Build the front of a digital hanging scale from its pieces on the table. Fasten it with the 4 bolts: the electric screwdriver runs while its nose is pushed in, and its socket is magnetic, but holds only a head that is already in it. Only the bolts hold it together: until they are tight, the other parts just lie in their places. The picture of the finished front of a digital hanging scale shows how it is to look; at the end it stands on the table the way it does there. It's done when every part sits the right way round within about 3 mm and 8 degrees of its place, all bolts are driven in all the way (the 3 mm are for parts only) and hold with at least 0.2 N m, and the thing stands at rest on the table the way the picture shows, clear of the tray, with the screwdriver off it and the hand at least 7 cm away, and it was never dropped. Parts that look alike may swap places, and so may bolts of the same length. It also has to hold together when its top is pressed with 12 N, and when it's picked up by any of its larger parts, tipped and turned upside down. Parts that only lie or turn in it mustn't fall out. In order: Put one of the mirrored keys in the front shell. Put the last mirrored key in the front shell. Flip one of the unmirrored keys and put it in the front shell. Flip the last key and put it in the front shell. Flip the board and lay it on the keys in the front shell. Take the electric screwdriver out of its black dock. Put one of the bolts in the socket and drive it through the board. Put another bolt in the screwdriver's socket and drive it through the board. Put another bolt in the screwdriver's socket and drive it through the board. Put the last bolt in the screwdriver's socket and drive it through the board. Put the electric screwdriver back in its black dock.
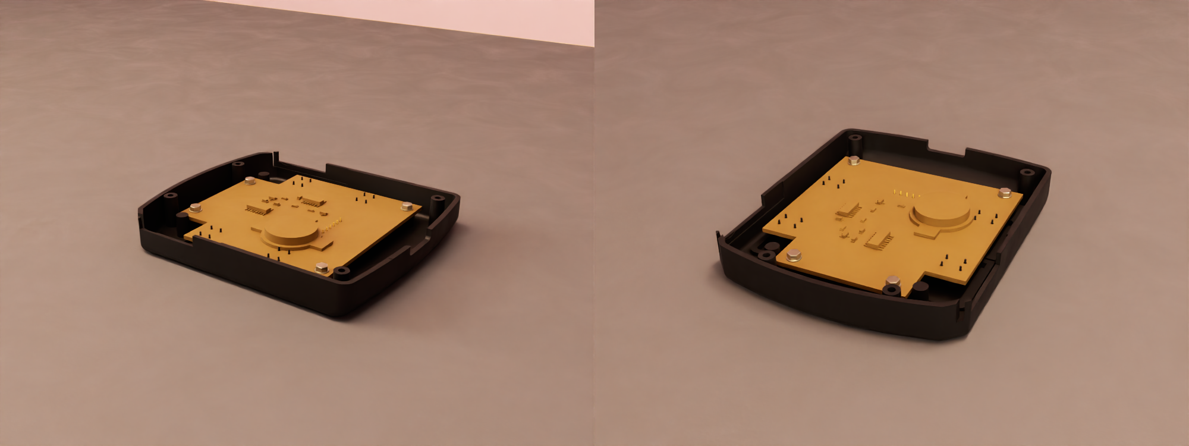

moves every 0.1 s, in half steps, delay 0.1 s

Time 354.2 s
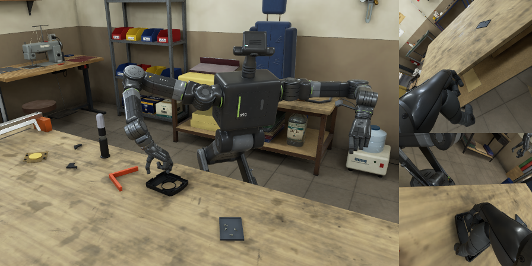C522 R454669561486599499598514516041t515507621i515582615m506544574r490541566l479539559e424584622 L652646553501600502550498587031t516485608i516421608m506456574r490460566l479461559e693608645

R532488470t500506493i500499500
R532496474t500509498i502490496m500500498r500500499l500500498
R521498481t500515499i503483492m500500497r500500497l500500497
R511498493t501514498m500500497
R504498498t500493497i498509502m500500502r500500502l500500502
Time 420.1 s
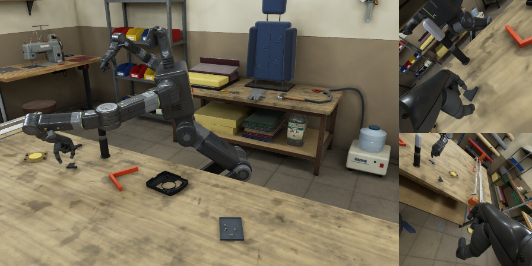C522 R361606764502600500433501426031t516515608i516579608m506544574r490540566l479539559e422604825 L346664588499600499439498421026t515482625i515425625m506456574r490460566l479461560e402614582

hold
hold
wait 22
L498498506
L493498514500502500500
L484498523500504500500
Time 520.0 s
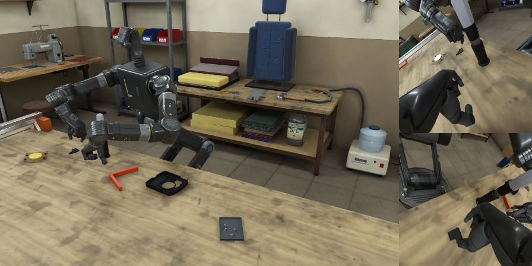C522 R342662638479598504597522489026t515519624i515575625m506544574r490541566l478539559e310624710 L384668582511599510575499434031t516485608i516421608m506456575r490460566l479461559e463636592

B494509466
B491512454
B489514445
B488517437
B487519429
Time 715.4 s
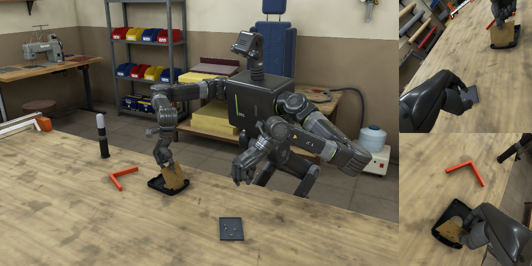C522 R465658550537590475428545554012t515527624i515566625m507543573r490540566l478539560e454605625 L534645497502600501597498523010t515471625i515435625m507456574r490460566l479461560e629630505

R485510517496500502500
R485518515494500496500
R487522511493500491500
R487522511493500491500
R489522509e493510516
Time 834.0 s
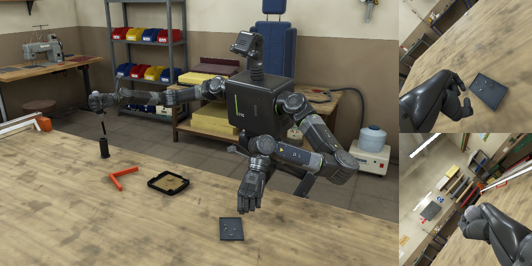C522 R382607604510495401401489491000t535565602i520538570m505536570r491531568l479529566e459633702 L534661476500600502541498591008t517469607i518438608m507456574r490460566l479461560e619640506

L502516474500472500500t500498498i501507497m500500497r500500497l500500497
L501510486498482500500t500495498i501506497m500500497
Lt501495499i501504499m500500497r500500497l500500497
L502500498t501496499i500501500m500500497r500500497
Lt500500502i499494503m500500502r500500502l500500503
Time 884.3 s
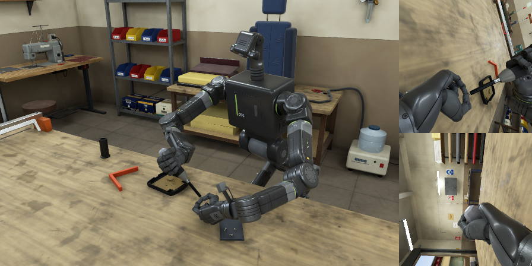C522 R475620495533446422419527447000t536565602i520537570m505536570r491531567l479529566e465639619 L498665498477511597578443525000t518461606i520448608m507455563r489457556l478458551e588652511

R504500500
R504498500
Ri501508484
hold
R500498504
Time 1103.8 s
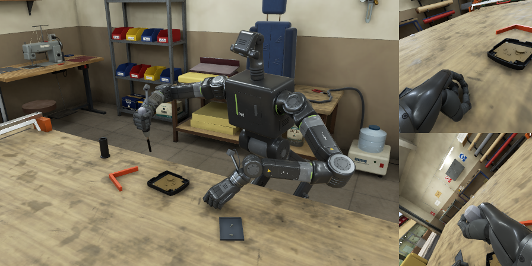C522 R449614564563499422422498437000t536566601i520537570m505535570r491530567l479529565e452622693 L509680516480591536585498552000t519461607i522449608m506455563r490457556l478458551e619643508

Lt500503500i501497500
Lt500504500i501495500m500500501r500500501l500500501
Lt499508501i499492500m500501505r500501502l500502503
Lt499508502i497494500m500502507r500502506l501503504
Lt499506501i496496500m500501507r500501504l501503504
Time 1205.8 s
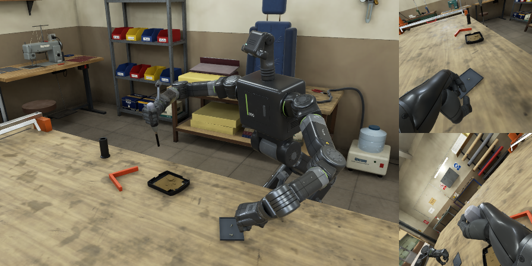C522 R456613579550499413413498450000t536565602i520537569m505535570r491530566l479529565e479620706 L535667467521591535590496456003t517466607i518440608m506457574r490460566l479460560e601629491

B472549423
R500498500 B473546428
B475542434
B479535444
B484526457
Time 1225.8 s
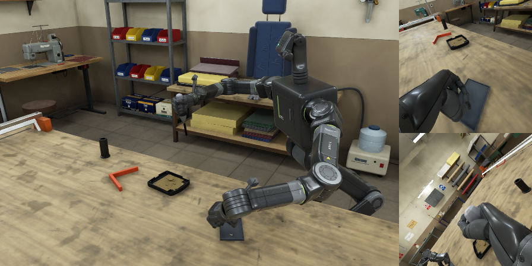C522 R479613607517499401401498483000t536565602i520537569m506535570r491530566l479529565e543620718 L519674477531591526571496429000t518461606i519449608m506455563r490457556l478458551e591633474

R500494496500500500500 L500486504502496496500
R495494488496502500500 L497478508505494492500
R491494481494502500500 L495470510507490488500
R488494473492504497500 L493466516511486485500
R486490469490506497500 L493464522513484481500
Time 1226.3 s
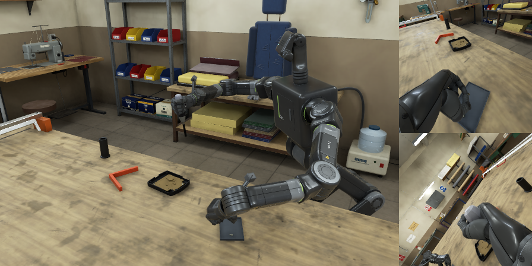C522 R478612605516496401401498484000t536565602i520537569m506535570r491530566l479529565e541621716 L519670478535589530573494432000t518461606i519449608m506455563r490457556l478458551e590632474

R487490459488506497500t498505498 L490466527513482479500
R485488455486506497500 L488470529513482479500
R481490449484508495500 L486478533513482481500
R480492446484510493500 L485480537513482481500
R480494445484510493500t498505496 L487482539513482481500i501506496
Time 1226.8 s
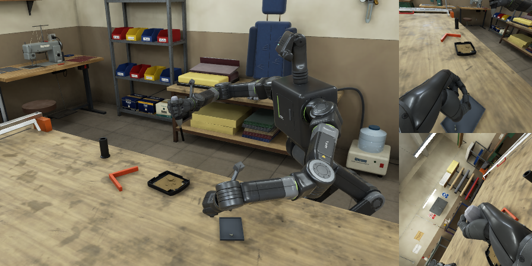C522 R473610593510483402401500489000t536565603i520537569m506535569r491530566l479529565e534624708 L516663485543577546582488443000t518461606i519449608m506455563r490457556l478458551e586631475

R484496447484510493500 L489482539513482479500
R488498445487510491500 L489484537513482479500
R490500443487510491500t498505497e470520442 L489486537513482479500
R492498441487510489500 L487486539513480481500
R494502441489510489500 L485486539513482481500
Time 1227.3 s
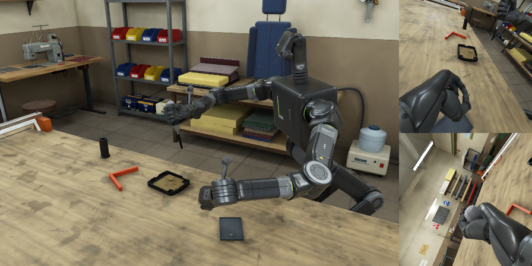C522 R469610579502470405400506497000t535565602i520537569m506535569r491530566l479529565e526628696 L513659495548563561586479454000t518461606i519449608m506455563r490457556l478458551e585633476

R496500442489510489500 L485486539513482481500e494502504
R498502440491510487500 L485486539513482481500
R500504440491510487500 L487488537513480481500
R502504440493510487500 L489488539513482479500
R506510442493510485500 L487490539513482479500
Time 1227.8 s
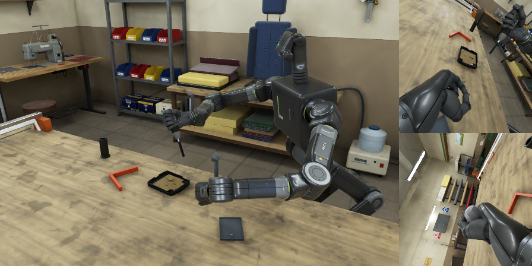C522 R467611564491461408401515504000t535565602i520537569m506535569r491530566l479529565e520632680 L509656504546548575589469465000t518461606i519449608m506455563r490457556l478458551e585634477

R510510443493510485500 L487490541513482481500
R514510445495510484500 L487492541513480481500
R514510445495510484500 L489490541513482481500
R516508447497510486500e494502435 L487490543513482479500
R515512449497508486500 L487494543513482481500
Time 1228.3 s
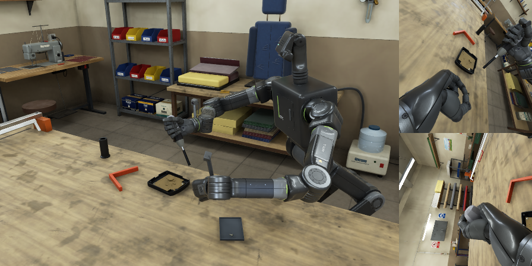C522 R469614550478458412404528510000t535565602i520537569m506535569r491530566l479529565e518634665 L505654514541531586587458474000t518461606i519449608m506455563r490457556l478458551e585637478

R517508453499508486500 L487494543513482481500
R519508457499506486500 L489492543513480481500
R520504465499506490500 L489490539513482483500
R516504473501504492500e502500464 L492492534511486485500
R513502481501502492500i501509485 L492494526509490489500
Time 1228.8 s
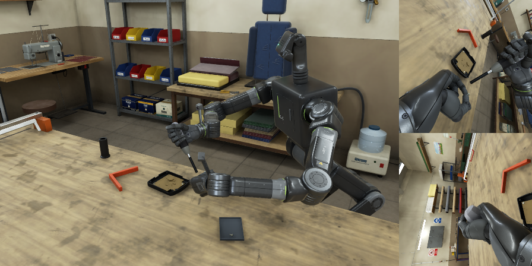C522 R472617540469459414408537515000t535565602i520537569m506535569r491530566l479529565e518636652 L502653523531515594583447481000t518461606i519449608m506455563r490457556l478458551e587640478

R507502488500502494500 L495498520507492492500
Rt499505497
R502498500r498512486 L502498506500498498500
Rm499508488 L502496502
hold
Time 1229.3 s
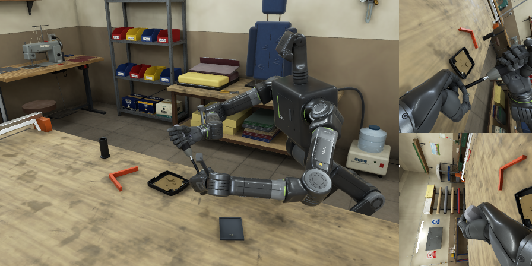C522 R473618537467460415410539516000t536565602i520537569m506535569r491531566l479529565e519637648 L501653526527510596580443483000t518461606i519449608m506455563r490457556l478458551e587641479

hold
R502496502
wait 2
Rr499512485
Rt498505497m500508488
B501498506
Ri502509486 B505493520
B510486539
B514480554
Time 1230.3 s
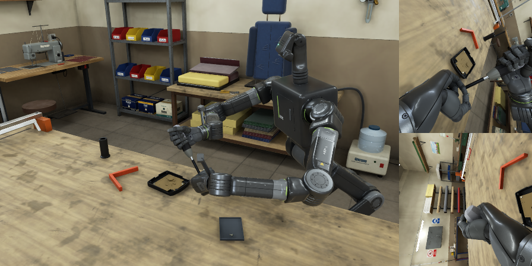C522 R474618536468460414409539515000t536565602i520537569m505535569r491531566l479529565e517637647 L501653525527510596581443484000t518461606i519449608m506455563r490457556l478458551e589641479

B516476563
Lt501495497 B516476563
B514480555
B511485542
B506492523
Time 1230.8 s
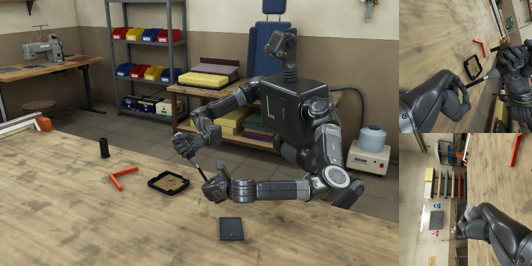C522 R480618516487459410408540495000t536565602i520537569m505535569r491531566l479529565e500637633 L510653511506511599582443502000t518461606i519449608m506455563r490457556l478458551e605641484

hold
hold
Rl499512482
Rm500508488
hold
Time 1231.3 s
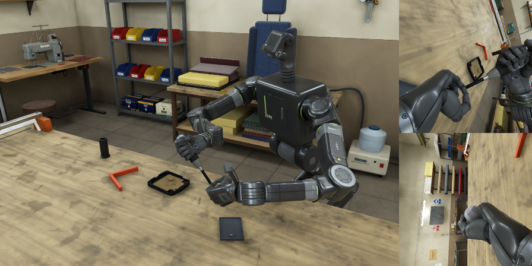C522 R483617511491460409408539492000t536565602i520537569m505535569r491531566l479529565e497637630 L512653508502510599582443505000t518461606i519449608m506455563r490457556l478458551e608641485

hold
hold
Rl498512482
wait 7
Ri501509486
hold
Rr498512484
hold
L500502502
L500510502
L500522502
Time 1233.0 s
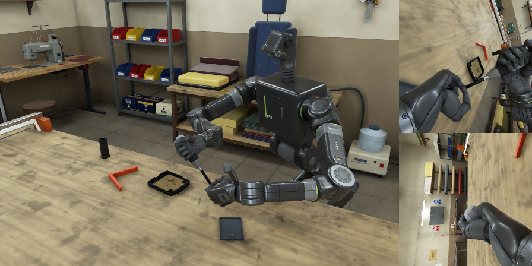C522 R483618511491460409408539492000t536565602i520537569m505535569r491530566l479529565e497637630 L512653508502511599582443505000t518461606i519449608m506455563r490457556l478458551e608641485

L498532500
L500538500
L502538500
Rr499512485 L502530500
L500522502
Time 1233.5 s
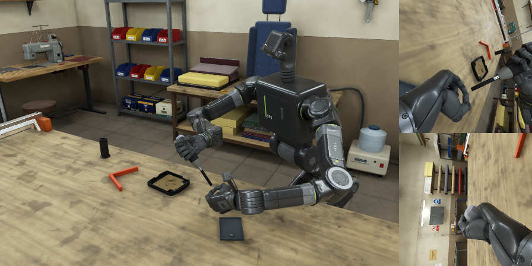C522 R483618511491460409408539492000t536565602i520537569m505535569r491530566l479529565e497637630 L512661508502510599582443505000t518461606i519449608m506455563r490457556l478458551e607644486

L500512502
hold
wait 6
Ri502509486
hold
Le498492496
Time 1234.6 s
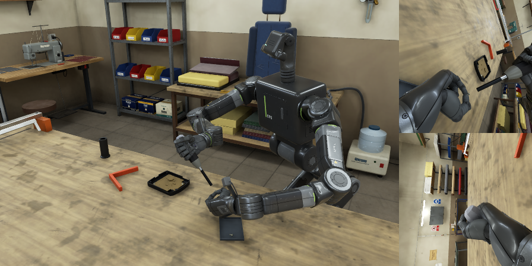C522 R483618511491460409408539492000t536565602i520537569m505535569r491530566l479529565e497637630 L511664507502511599582443505000t518461606i519449608m506455563r490457556l478458551e607645487

Le499478490
Le501466484
Le499462482
Le499462482
Le497462484
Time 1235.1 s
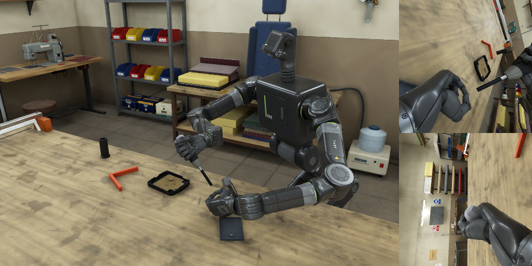C522 R483618511491460409408539492000t536565602i520537569m505535569r491530566l479529565e497637630 L511664507502510599582443505000t518461606i519449608m506455563r490457556l478458551e607640485

Le495462486
Le495464488
Le493464489
Rt498506497 Le491466491
hold
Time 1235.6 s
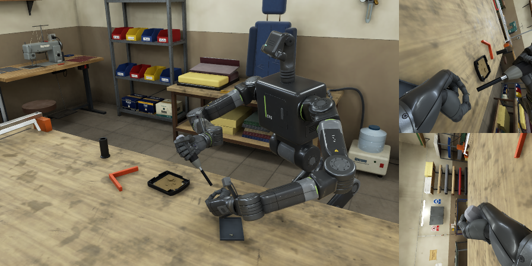C522 R483617511491460409408539492000t536565602i520537569m505535569r491530566l479529565e497637630 L511664507502510599582443505000t518461606i519449608m506455563r490457556l478458551e607631481

hold
hold
hold
hold
hold
hold
Rl498511483
hold
hold
hold
hold
hold
hold
Rt498506496
hold
hold
hold
Rl498512482
hold
hold
hold
Rl499512482
hold
hold
Rt498505496
hold
hold
Rl498512482
hold
hold
hold
hold
Rt498504498i501509485
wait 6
Rt499504498
hold
hold
Lt501495498
hold
hold
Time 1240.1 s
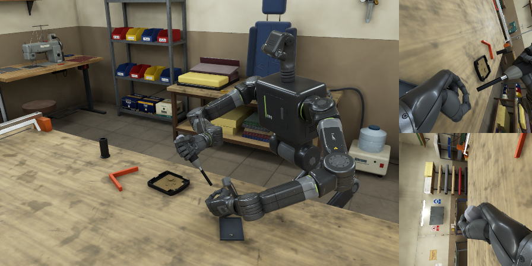C522 R483618511491460409408539492000t536565602i520537569m505535569r491531566l479529565e497637630 L511664507502510599582443505000t518461606i519449608m506455563r490457556l478458551e606628480

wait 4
Ri502509486
hold
hold
R504498500
R506502498
R508506495
R509510493
R511508493
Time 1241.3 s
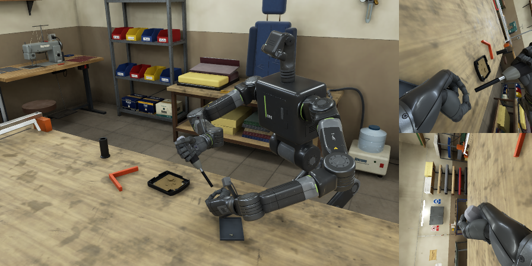C522 R484619511491460409408539492000t536565602i520537569m505535569r491530566l479529565e498637630 L511664507502510599582443505000t518461606i519449608m506455563r490457556l478458551e606628480

R512508497
R508504501t498505497
R506502500r498512485
hold
hold
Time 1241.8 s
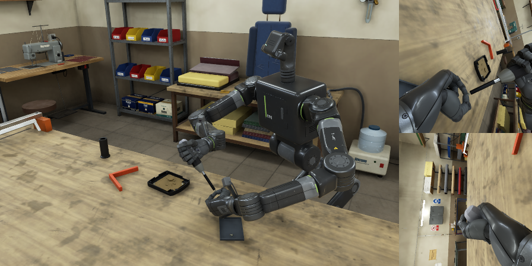C522 R485621509491460409408539492000t536565602i520537569m505535569r491530566l479529565e499639628 L511664507502510599582443505000t518461606i519449608m506455563r490457556l478458551e606628480

hold
hold
hold
hold
hold
Rr499512485
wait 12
Ri501509486
hold
hold
hold
hold
hold
hold
hold
hold
hold
hold
hold
Rl498511483
hold
hold
hold
hold
hold
hold
hold
hold
hold
Ri502509486
Rl499512482
hold
R502494500
R502496498 Li501506495
R504496498
hold
R504496500
R502496500r498512485l498512482 Lt500495498
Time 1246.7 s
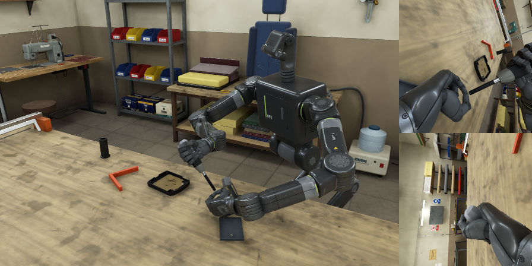C522 R486621509491460409408539492000t536565602i520537569m505535569r491531566l479529565e500639627 L511664507502510599582443505000t518461606i519449608m507455563r490457556l478458551e606628480

R500498502
hold
R500498506
hold
hold
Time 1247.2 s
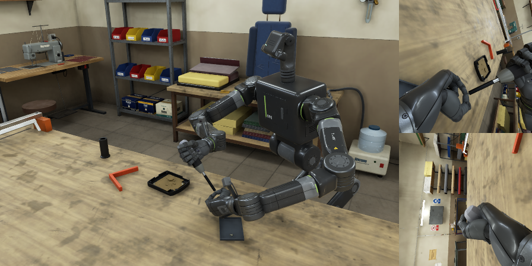C522 R486621508491460409408539492000t536565602i520537569m505535569r491530566l479529565e500639627 L511664507502510599582443505000t518461606i519449608m506455563r490457556l478458551e606628480

R504496500
R504496498
Rr499512485
R502496498
R500496500
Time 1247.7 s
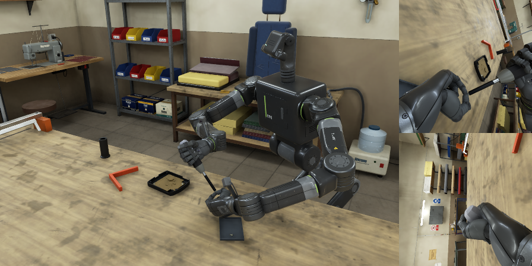C522 R486621508491460409408539492000t536565602i520537569m505535569r491530566l479529565e500639627 L512664507502510599582443505000t517461606i519449608m506455563r490457556l478458551e606628481

hold
R500498504
R500498506
hold
R504496504
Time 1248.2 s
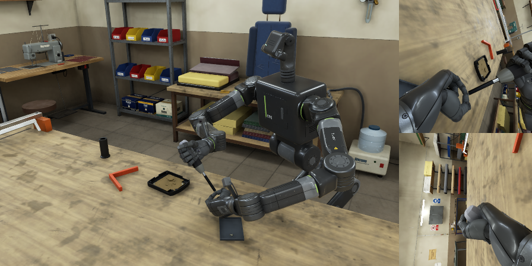C522 R486621508491460409408539492000t536565602i520537569m505535569r491531566l479529565e500639627 L511664507501510599582443505000t517461606i519449608m506455563r490457556l478458551e606628481

hold
hold
R502496502
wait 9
Li501506496
hold
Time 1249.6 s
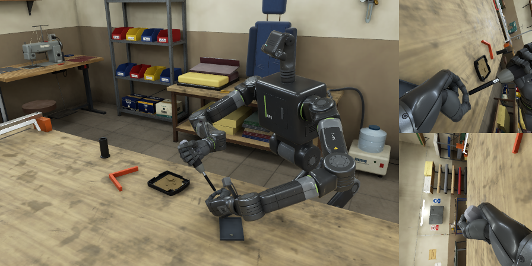C522 R486621508491460409408539492000t536565602i520537569m505535569r491531566l479529565e500639627 L511664507502510599582443505000t517461606i519449608m506455563r490457556l478458551e606628480

Ri501509486
hold
hold
Rt498505497
hold
hold
hold
Lt501495498
hold
Rr498512485
hold
hold
hold
hold
hold
hold
Rr499512485
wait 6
Ri502508485 L500496504498498502500
L502496504494490504500
L502494502487484507500e536502494
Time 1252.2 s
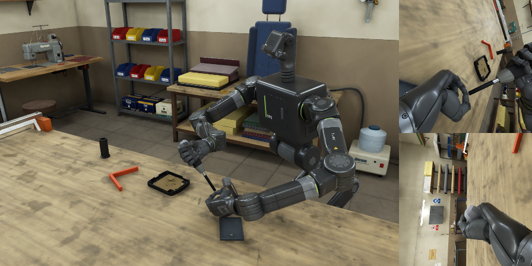C522 R486621508491460409408539492000t535565602i520537569m505535569r491531566l479529565e500639627 L511664507501511599582443505000t517461606i519449608m506455563r490457556l478458551e607628480

L502494502483478509500
L502494502481476511500
R502496500 L502494502481474511500
R502496500 L502494502481474511500
L502496504481472511500
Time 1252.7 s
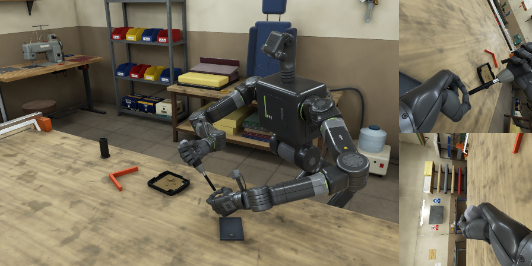C522 R486621508491460409408539492000t535565602i520537569m505535569r491531566l479529565e500639627 L511664507483522596583451526000t517461606i519449608m506455563r490457556l478458551e617626479

Ri502509486 L502496504481470513500
R500498502 L502496504479470513500
L502496504479472513500
L502496504483478509500
L502496504489484507500
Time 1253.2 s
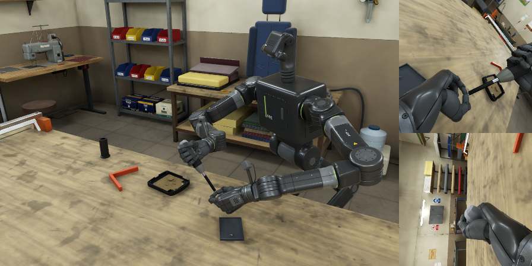C522 R486621508491460409408539492000t536565602i520537569m505535569r491530566l479529565e500639627 L511664507459534584578465552000t517461606i519449608m506455563r490457556l478458551e626621478

R502496502 L500498500490486505500
Ri501509486 L500498500490486505500
L502496506492490505500e496478498
L503496514494492504500
L503496510494488506500e516534505
